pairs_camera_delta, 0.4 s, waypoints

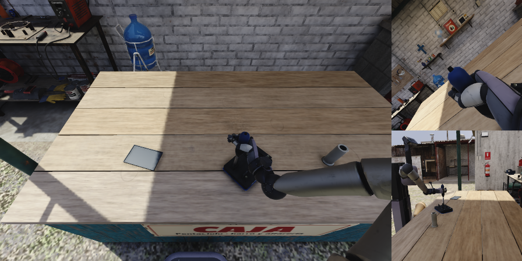R 121 23 588, -87 -39 31, 50 -62 61, 0, tips 12 40 101, 17 38 103, 4 39 102, -9 41 100. Base. Head 0 50. Camera 662, 0 -64 -77

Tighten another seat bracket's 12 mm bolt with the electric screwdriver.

position x=+18 y=-3 z=-35 rotation rx=+0.1 ry=-0.1 rz=+0.1 thumb thumb_x=+12 thumb_y=+23 thumb_z=-13 index index_x=-2 index_y=-23 index_z=-16 middle middle_x=+0 middle_y=-5 middle_z=-3 ring ring_x=+0 ring_y=+0 ring_z=+0 | base forward=+0 left=+0 turn_left=+0.0
